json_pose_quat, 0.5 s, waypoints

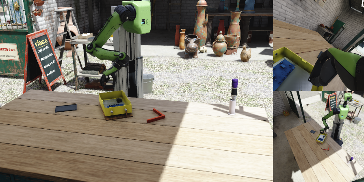R 244 -450 916, 1 -13 -99, -36 -92 12, 49, tips 16 14 124, 23 78 125, 7 78 125, -10 43 56. Base. Camera 1797 -1449 1590, -73 58 -37, 64 77 -3
{"arm": {"position": [0.244, -0.450, 0.916], "rotation": [0.066, 0.981, -0.184, 0.015], "gripper": 0.049, "thumb": [0.016, 0.014, 0.124], "index": [0.023, 0.078, 0.125], "middle": [0.007, 0.078, 0.125], "ring": [-0.010, 0.043, 0.056]}, "base": [0.000, 0.000, 0.000]}

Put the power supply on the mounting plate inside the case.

{"arm": {"position": [0.245, -0.450, 0.866], "rotation": [0.033, 0.982, -0.188, -0.006], "gripper": 0.035, "thumb": [0.017, 0.037, 0.120], "index": [0.022, 0.068, 0.124], "middle": [0.006, 0.066, 0.122]}}
